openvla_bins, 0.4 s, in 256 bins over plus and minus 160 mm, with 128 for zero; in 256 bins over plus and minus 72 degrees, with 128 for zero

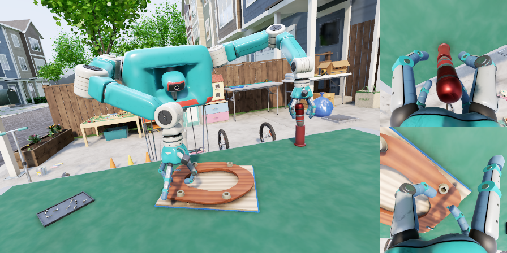R -35 173 616, 11 97 23, -93 2 37, 38, tips 0 -26 111, 93 0 112, 0 25 111, -96 0 109. L 503 -55 904, 12 96 25, -91 21 -37, 76, tips 0 45 123, 45 0 123, 0 -45 123, -45 0 123. Base. Camera 382, -12 -96 -25

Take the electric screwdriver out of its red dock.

128 128 128 128 128 128 77 128 128 128 128 128 128 128 128 128 128 128 128 130 141 131 128 128 128 155 128 128 128 128 128 128 128 128 128 128 128 128 128 128 128
